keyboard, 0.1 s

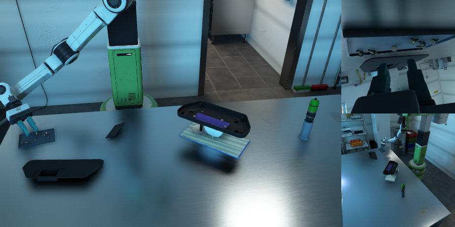R -598 799 1074, 63 53 -57, 67 0 74, 28. Base. Camera 844, 0 55 84, 100 0 0

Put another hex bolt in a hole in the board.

> f2 x3
